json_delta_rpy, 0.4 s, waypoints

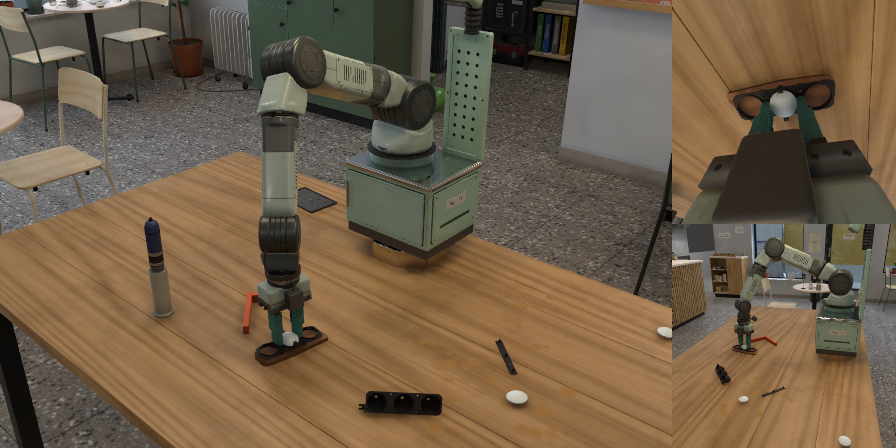R 487 75 34, 0 3 -100, 98 -18 0, 36. Camera 1294 986 883, -65 -62 -45, -69 73 -1

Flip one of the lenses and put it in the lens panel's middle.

{"arm": {"position": {"x": 0.1, "y": 2.9, "z": -2.0}, "rotation": {"roll": 3.2, "pitch": -0.7, "yaw": 0.0}, "grip": 0.36}}
